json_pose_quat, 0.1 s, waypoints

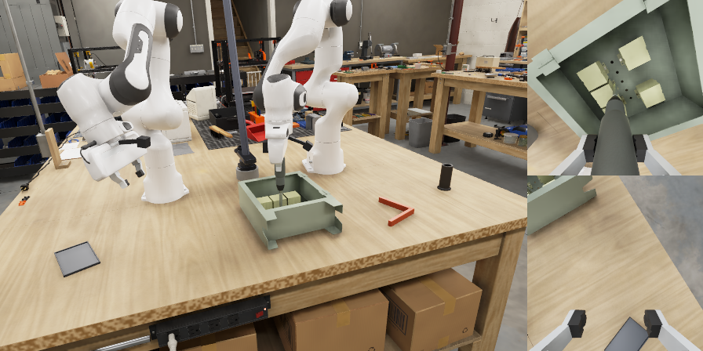R 479 -429 250, 22 37 -90, 86 -50 0, 62. L 382 22 183, 0 -1 -100, 90 -44 0, 37. Camera 1413 -333 582, -89 26 -37, 30 95 -5
{"right": {"position": [0.479, -0.429, 0.250], "rotation": [0.111, -0.845, -0.487, -0.193], "gripper": 0.062}, "left": {"position": [0.382, 0.022, 0.183], "rotation": [0.005, 0.849, 0.528, -0.004], "gripper": 0.037}}

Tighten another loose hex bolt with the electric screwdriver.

{"right": {"position": [0.479, -0.429, 0.249], "rotation": [0.112, -0.846, -0.485, -0.192]}, "left": {"position": [0.382, 0.021, 0.181], "rotation": [0.003, 0.848, 0.529, -0.007], "gripper": 0.027}}
